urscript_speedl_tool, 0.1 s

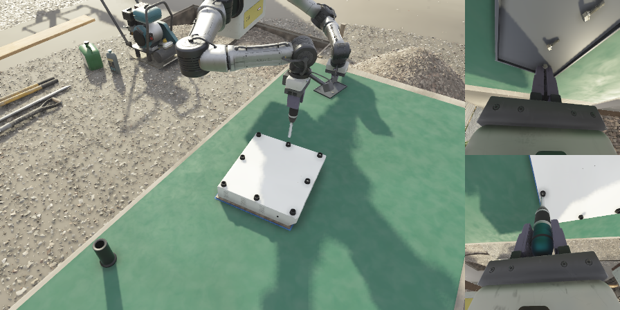R 204 619 879, 0 100 0, -48 0 -88, 31. L 509 858 1410, 13 96 24, -87 0 48, 2. Base. Camera 878, 0 70 71, 100 1 0

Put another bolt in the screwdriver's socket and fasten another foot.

speedl(in_tool([0.000, 0.000, 0.000, 0.00, 0.00, 0.00]), a=5) # right
rq_move(255) # right
speedl(in_tool([0.000, 0.000, 0.000, 0.00, 0.00, 0.00]), a=5) # left
rq_move(255) # left
set_base([0.000, 0.000, 0.00])
